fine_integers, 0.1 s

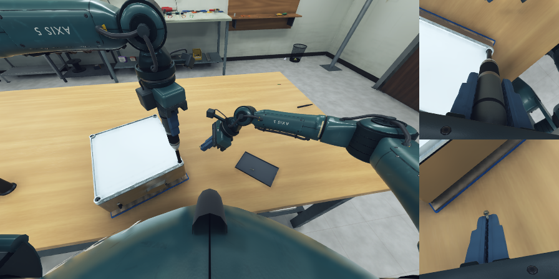R 487 22 66, -1 65 -76, 100 1 0, 2. L 388 98 270, 0 1 -100, -76 -65 -1, 29. Base. Head 0 48. Camera 108 0 529, 67 0 -74, 0 -100 0
48716,2154,6567,-17997,-18097,-6681,163,38785,9824,26955,-28466,13129,8,2939,0,0,0,4,8355

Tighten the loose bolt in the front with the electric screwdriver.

48715,2146,6568,-17998,-18098,-6683,0,38687,9835,26830,-28482,13155,174,1534,7,0,4,4,8347
